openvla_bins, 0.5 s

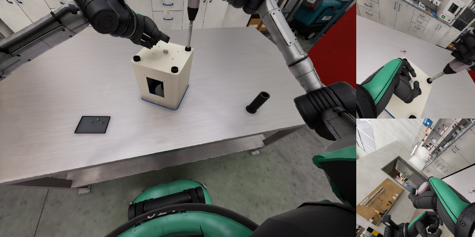R -10 -361 272, -92 26 -29, -36 -85 37, 0, tips 35 61 105, 20 36 72, 6 35 72, -9 32 70, -21 30 68. L -36 -263 393, 77 9 63, 43 65 -62, 4, tips 18 -33 106, 18 -61 108, 6 -44 74, -10 -40 66, -21 -38 59. Base. Camera 439, 5 -53 -85

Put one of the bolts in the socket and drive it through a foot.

127 131 132 128 128 128 0 128 128 128 128 128 129 128 128 128 128 128 128 129 128 128 128 128 128 128 128 128 11 128 128 128 128 128 128 128 128 128 128 128 128 128 128 128 128 128 128
